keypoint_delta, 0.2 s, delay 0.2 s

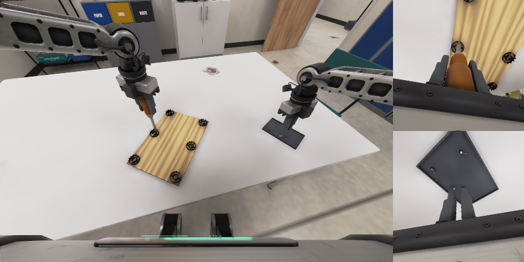R 368 412 340, 8 98 -17, 95 -2 32, 10. L -175 320 351, -1 100 -1, 92 0 -39, 37. Base. Head 0 52. Camera 460, 0 79 62, 100 0 0

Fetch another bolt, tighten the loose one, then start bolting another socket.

R469493542564493492541491533 L499505500493499504511500496 E500500
